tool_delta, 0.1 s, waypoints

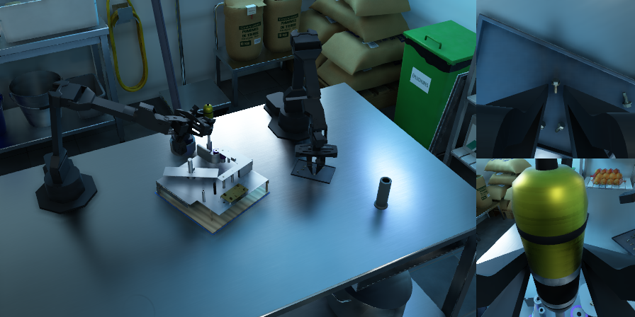R -115 1073 1556, 65 36 67, 72 1 -70, 34. L 263 1291 1531, 0 100 0, -100 0 4, 13. Camera 1308, -1 63 78, 100 1 0

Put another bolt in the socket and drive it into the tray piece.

R500500500499500499495 L500500500501500499500
